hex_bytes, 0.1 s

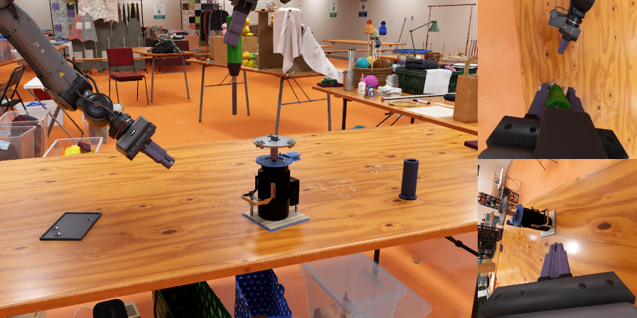R -174 330 1075, 79 60 -12, -56 63 -54, 2. L -18 42 1082, -35 94 -4, -8 1 100, 37. Base. Camera 1236, 0 29 96, 100 1 0

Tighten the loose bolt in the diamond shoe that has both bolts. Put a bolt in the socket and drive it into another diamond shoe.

8357AB83C85484972EFFF800800800800800800FFF800800800
